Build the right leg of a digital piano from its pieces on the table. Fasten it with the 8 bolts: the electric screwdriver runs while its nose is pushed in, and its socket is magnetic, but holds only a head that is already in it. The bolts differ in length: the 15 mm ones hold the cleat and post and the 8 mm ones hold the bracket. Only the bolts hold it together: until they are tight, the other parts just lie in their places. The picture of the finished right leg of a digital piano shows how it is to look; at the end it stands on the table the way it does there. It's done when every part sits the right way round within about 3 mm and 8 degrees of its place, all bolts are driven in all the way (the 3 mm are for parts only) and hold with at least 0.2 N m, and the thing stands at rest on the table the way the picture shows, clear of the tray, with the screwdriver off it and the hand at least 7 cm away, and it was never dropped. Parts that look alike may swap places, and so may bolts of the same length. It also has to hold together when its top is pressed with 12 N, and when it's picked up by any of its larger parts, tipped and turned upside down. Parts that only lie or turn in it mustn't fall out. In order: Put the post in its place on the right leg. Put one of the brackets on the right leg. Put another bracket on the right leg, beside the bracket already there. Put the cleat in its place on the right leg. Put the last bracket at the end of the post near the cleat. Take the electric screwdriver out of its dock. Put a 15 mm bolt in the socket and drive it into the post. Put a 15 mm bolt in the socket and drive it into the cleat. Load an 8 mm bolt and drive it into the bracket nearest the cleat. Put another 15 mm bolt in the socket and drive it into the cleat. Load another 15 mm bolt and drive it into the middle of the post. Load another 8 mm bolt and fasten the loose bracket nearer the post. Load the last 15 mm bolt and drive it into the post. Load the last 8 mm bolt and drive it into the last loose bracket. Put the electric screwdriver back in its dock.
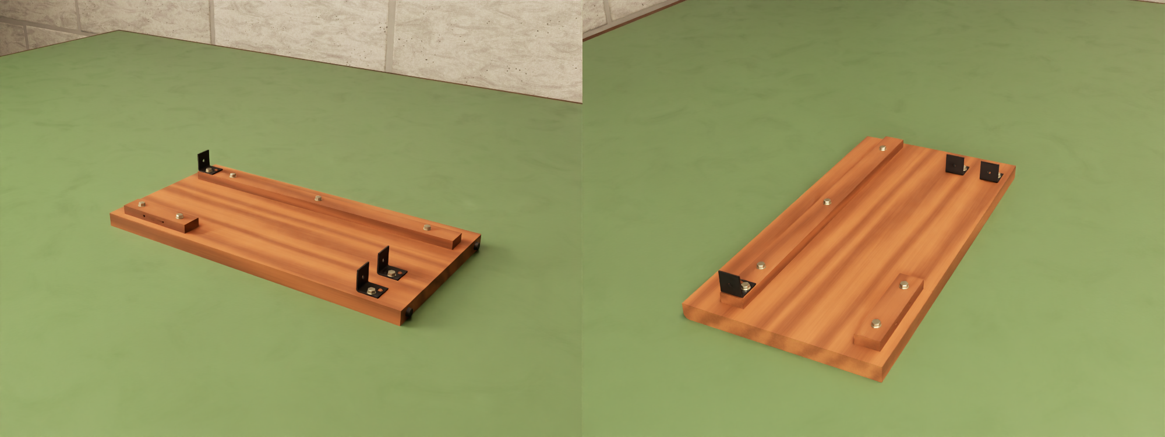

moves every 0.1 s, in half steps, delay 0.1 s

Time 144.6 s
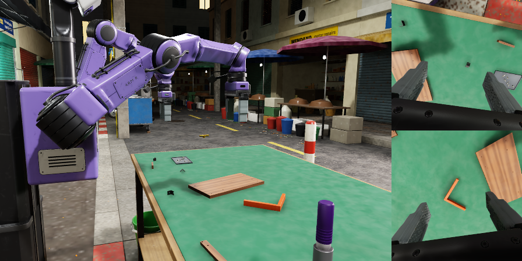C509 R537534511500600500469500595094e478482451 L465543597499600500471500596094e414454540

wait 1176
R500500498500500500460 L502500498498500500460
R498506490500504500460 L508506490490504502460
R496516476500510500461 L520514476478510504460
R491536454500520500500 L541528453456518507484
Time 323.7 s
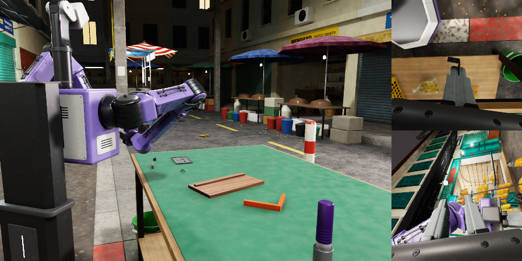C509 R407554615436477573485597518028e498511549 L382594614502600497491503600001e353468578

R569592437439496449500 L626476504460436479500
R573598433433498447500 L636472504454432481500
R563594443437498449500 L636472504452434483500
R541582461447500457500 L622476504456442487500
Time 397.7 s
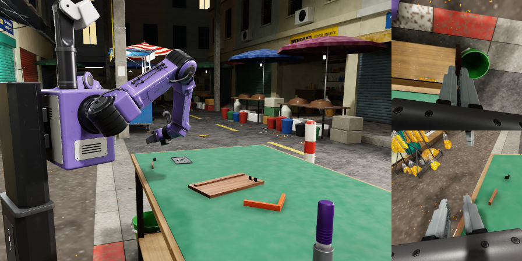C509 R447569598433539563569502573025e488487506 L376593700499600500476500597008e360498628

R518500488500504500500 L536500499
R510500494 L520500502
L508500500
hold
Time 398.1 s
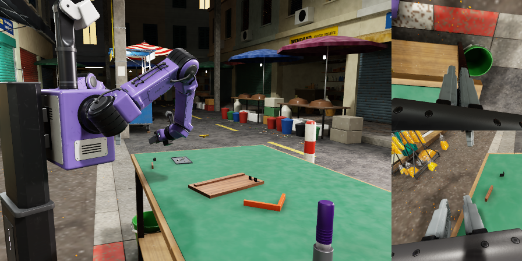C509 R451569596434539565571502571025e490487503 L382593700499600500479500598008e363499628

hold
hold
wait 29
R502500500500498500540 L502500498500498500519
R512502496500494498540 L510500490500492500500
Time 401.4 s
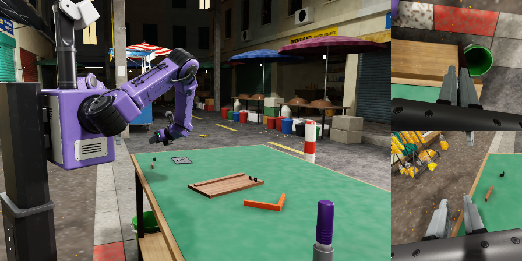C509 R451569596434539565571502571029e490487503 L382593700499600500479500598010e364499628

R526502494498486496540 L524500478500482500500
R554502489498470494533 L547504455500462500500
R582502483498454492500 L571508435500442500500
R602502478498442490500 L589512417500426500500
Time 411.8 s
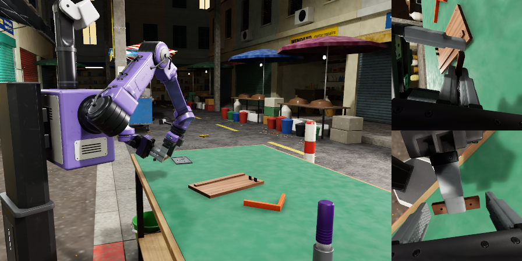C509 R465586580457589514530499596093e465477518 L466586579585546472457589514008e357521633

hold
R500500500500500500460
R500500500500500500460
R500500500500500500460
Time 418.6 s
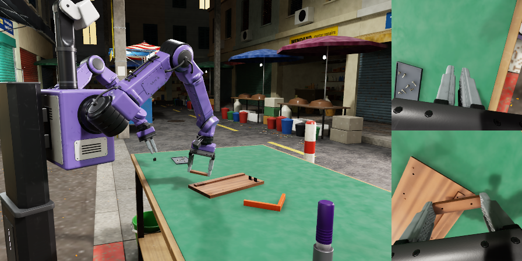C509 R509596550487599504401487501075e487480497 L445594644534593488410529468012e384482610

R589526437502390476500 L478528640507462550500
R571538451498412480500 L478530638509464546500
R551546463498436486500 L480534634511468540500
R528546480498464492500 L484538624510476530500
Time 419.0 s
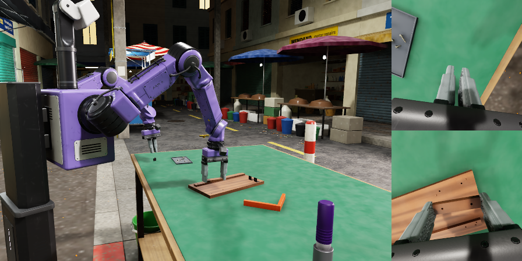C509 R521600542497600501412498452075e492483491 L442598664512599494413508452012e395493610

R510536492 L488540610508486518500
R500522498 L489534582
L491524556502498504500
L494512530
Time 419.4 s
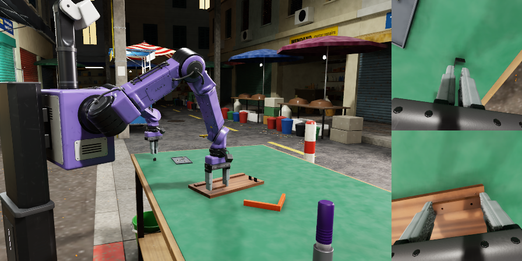C509 R523606540499600500418500442075e495487492 L439604682502600498416500445012e397517617

R500500498500500500500
hold
L500500500502500500500
hold
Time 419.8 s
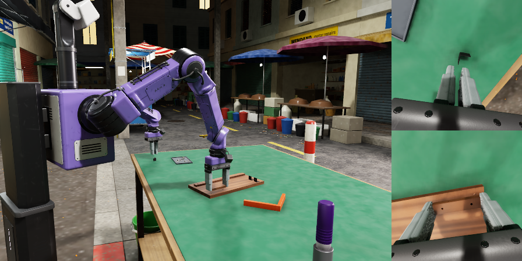C509 R523606540499600500418500442075e495487492 L439605683501600498417500445012e396520618

hold
hold
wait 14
R500504500
R502512502
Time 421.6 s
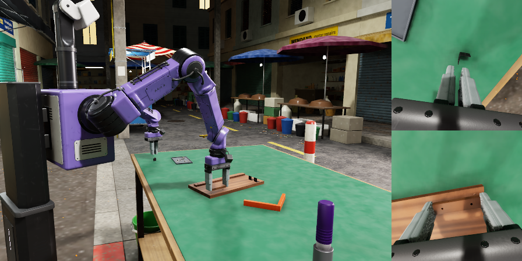C509 R523606540499600500418500442075e495487492 L439605683501600499417500445012e396520618

R504518502
R504520502
R504514502
R502508502
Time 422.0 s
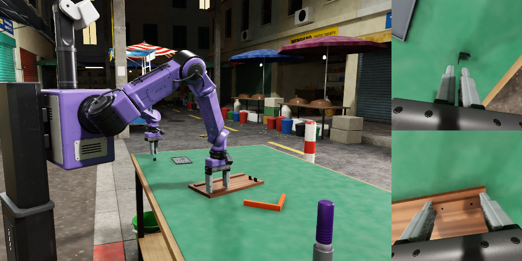C509 R523609540499600500418499442075e496489493 L439605683501600499417500445012e396520618

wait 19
R500504500
hold
R500504498502500500500
R498504498
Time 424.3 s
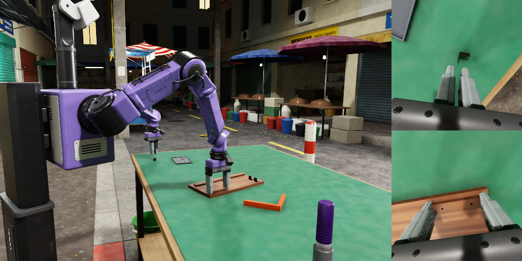C509 R523609540499600500418500442075e496490494 L439605683501600499417500445012e396520618

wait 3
R498506498
R500506498
R498506498
hold
hold
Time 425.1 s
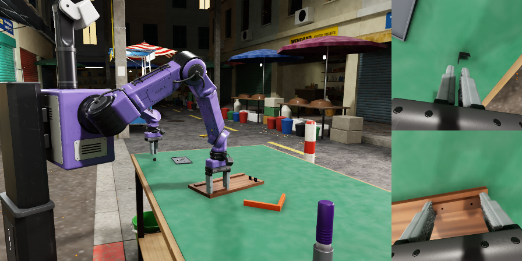C509 R523609540499600501418500442075e496490493 L439605683501600499417500445012e396520618

R496506498
hold
hold
hold
R500502500
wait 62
R500502500500500500514
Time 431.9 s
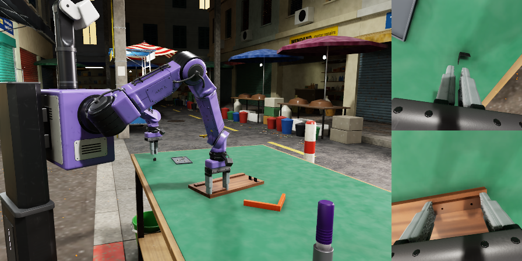C509 R523610540499600501418500442075e496490493 L439605683501600499417500445012e396520618

R500502500500500500508
hold
R500494500 L500504500
R500484498 L500512500
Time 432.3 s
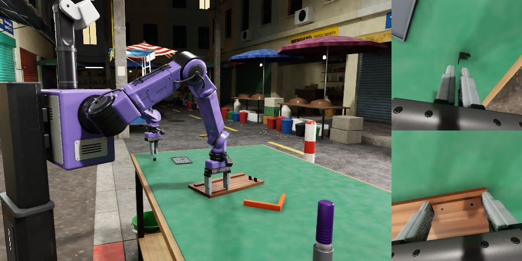C509 R523610540499600501418500442083e496490494 L439605683501600499417500445012e396520618

R496464502502502500500 L498524498
R492446506502504502500 L498538498500500502500
R480426520502512506500 L498542498
R467414535502522512500 L500536498
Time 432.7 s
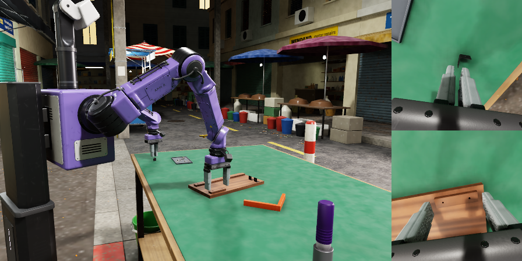C509 R522602541499600502417500444083e494485491 L439610683500600499417500445012e396524618

R449410553502534518500 L500524498502500500500
R433410567502542524460 L500512498502500500488
R421410575502548528460 L500504498
R417410579500552530462
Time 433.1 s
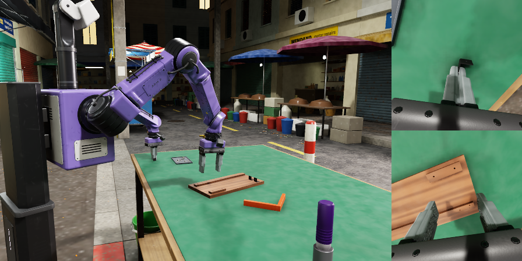C509 R512587551488599505407490463043e489479491 L439613683500600499417500445001e397526618

R415410581498552530500
R415410581496552530500
R417408581494552532500
R417406579492552532500
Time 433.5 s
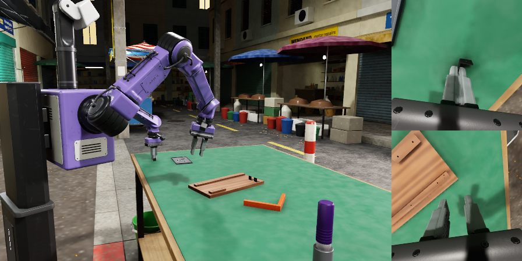C509 R499572564474596509404475492028e483474494 L439613683500600499417500445001e397526618

R419408575492548532500
R419412573490544532500
R431426563492536526500
R451444549494528520500
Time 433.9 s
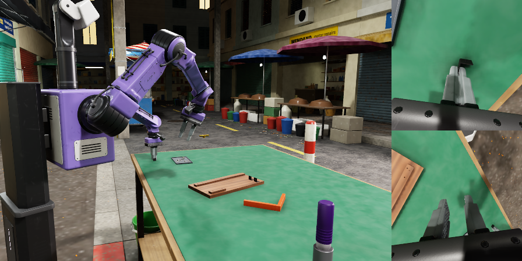C509 R486558576461591513411459519028e479472498 L439613683500600499417500445001e397526618

R472468528496518512500
hold
R496496504
R498500500500500502500
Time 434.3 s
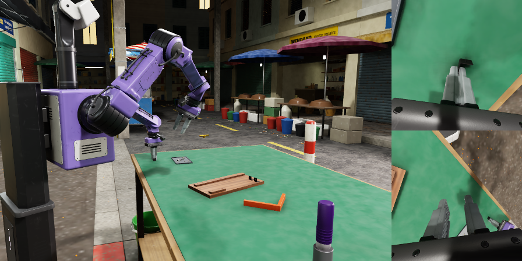C509 R482554579457589514415455526028e477472499 L439613683500600499417500445001e397526618

hold
R500500500
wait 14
R496502504 L500498500
R486504510 L500490500
R470512526 L500474494
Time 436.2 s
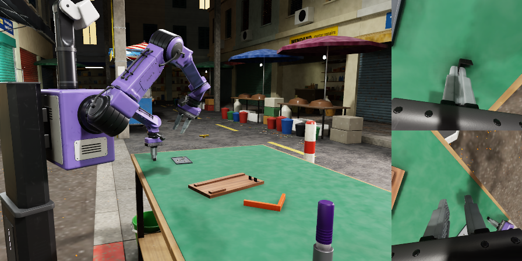C509 R482554579457589514415454526028e477472499 L439613682500600499417500445001e397525618

R447526549 L500452486
R425540569 L500438468500496498500
R409548581 L499432444498492496500
R403552583502502500500 L501440418494478490500
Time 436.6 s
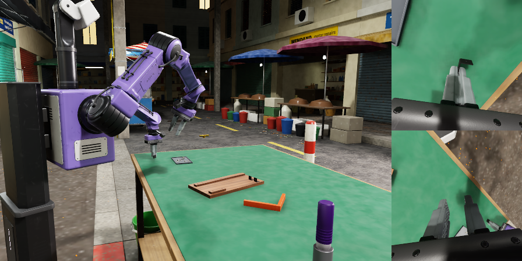C509 R475557586457589514415454526028e475474505 L439607681501600500417500444001e398517617

R403558579 L502450396490456480500
R411564567 L508464380482432470500
R427570551 L510474372471410464500
R449568535 L512482366461398461500
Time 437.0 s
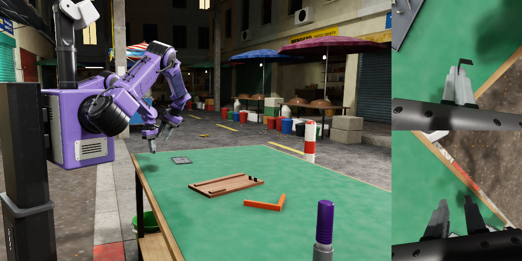C509 R458568600457589514415454527028e469481519 L440598663514599496435506424001e396491608

R468556518 L512488364451394461500
R482538508 L512488362443396461500
L510486362435398463500
R496508500 L510484366429402465500
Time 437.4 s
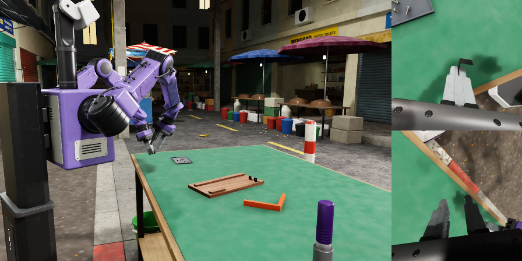C509 R452577603457589514415454526028e468484523 L442596644538592488482495402001e387482607

L512480370422408469500
L516478372416414471500e369536576
L516476370408418471500
L514476370406426473500e347612588
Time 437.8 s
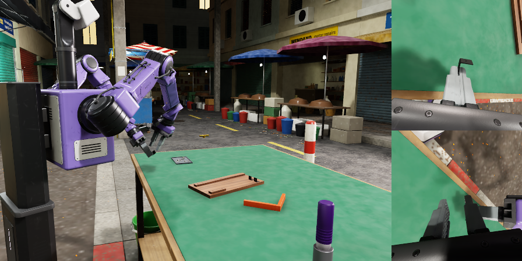C509 R452578603457589515415454526028e468485523 L444593623562576481529455415001e368481616

L512476376406436477500
L508476396416448481500
L505480424436462487500
L503486454458476491500
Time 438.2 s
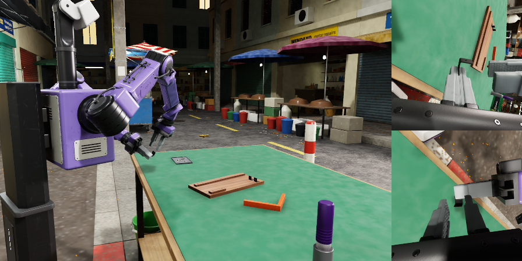C509 R451578603457589515415454527028e468485523 L447588601582552474544415470001e344502629

L502492476478488494500
hold
L500500498
hold
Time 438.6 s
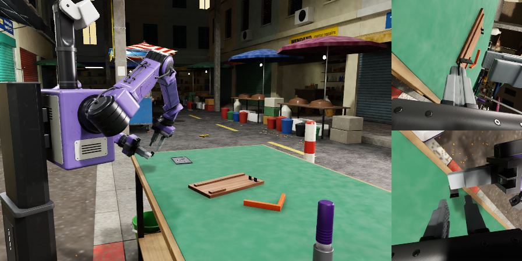C509 R452578603457589515415454527028e468485523 L447587596585546474543411485001e342505630

hold
hold
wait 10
R500506502498502500500
R498514502496502500500
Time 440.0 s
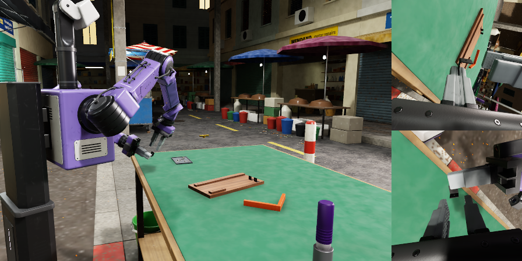C509 R452578603457589515415454527028e468485523 L447587597585545474543411486001e342505630

R494528504
R488540506496502500500
R486544506498502500500
R486540504
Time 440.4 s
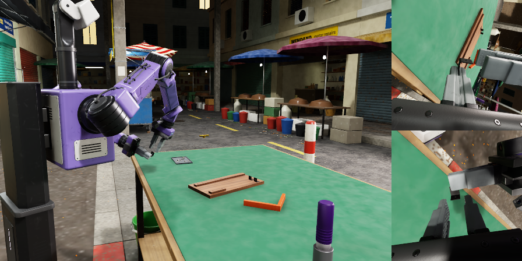C509 R451582604457589513415455528028e467488526 L447587597585545474543411486001e342505630

R490526502
R494516500
hold
hold
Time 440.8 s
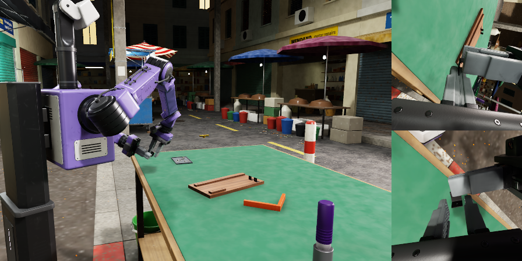C509 R449587604457589513416455529028e467490528 L447587597585545474543411486001e342505630

hold
R500500500500500500472
hold
hold
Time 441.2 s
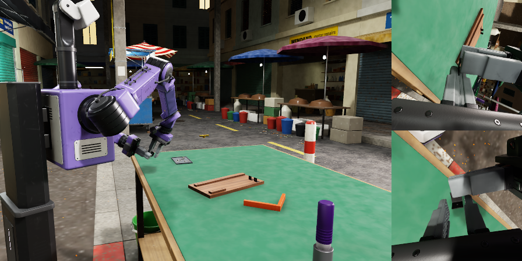C509 R449587604457589513416455529016e467490528 L447587597585545474543411486001e342505630

hold
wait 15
L498498500500500500514
L498498500500500500509
hold
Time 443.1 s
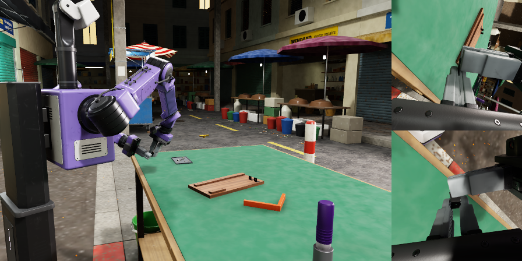C509 R449587604457589513416455529016e467490528 L447587596585545474543411486005e342505630

L500500500
L498500500
L492496502
L478488506
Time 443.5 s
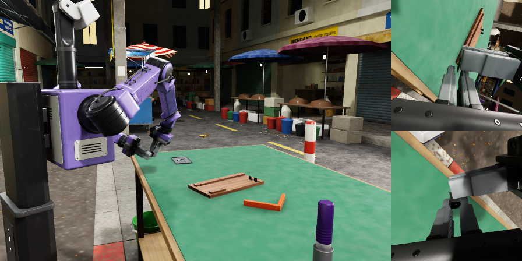C509 R449587604457589513416455529016e467490528 L447587597585545474543411486009e342505630

R502500496502496498500 L458476515e428500485
R508502490506488496500 L444470517
R522504476514468488500 L448472517
R541508459522446482500 L462480511
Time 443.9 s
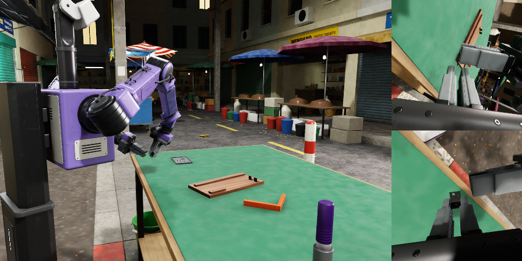C509 R450587604458590513414456525016e467490527 L440583599585545474543411485009e332505628

R565510441530418474500 L482490504
R579514427532400468500
R585516417533386465500
R585516413531382464500
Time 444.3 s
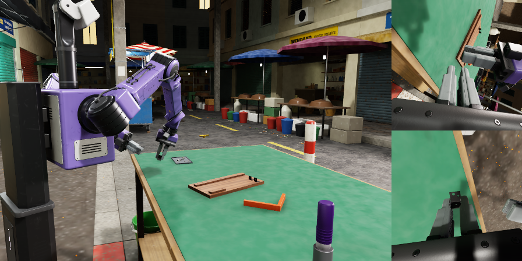C509 R461589593467594511409472468016e475486520 L437581600585545474543411486009e328501625

R585516415527378466500e543484443
R587518415523376466500
R591518417520376468500
R593518417516376470500
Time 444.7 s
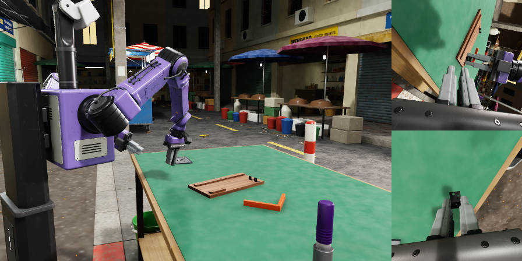C509 R475592579480598507450496414016e483484510 L437581600585545474543411486009e328501625

R593518415512374470500
R591520413508376472500
R587522415504378474500
R579528423500392478500
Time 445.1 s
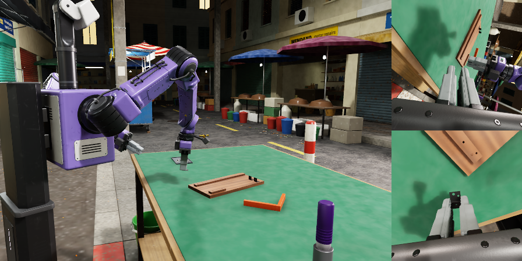C509 R490595564492600503519504402016e491486499 L437581600585545474543411486009e328501625

R561536439498414482500
R541542459498442488500
R522538478500468492500
R510530490500486496500
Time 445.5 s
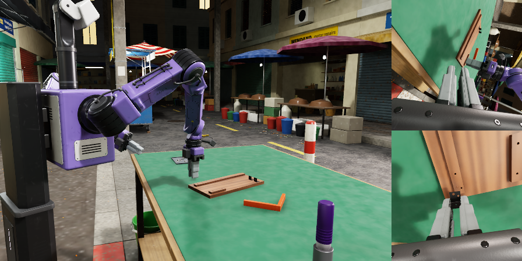C509 R499602556500600500556500417016e495489495 L437581600585545474543411486009e328501625

hold
hold
R500502500
hold
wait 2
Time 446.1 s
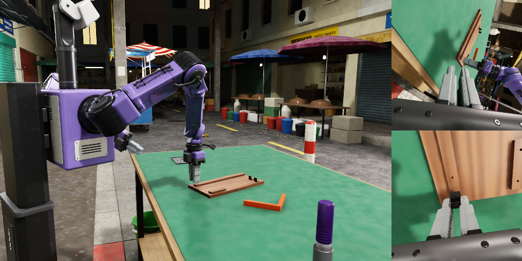C509 R499604555500600500558500418016e496490495 L437581600585545474543411486009e328501625

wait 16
R500504500500498500500
R500510500500494500500
R500516502500492500500
R502518502
R500514502500496498500
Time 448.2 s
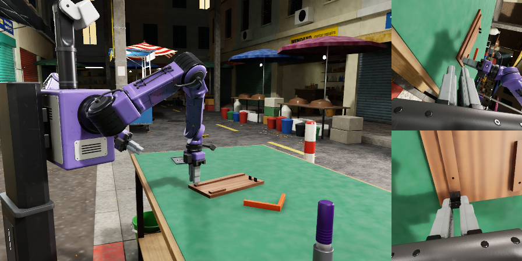C509 R499606556500600500560500420016e496492496 L437581600585545474543411486009e328501625

R500510500
hold
hold
hold
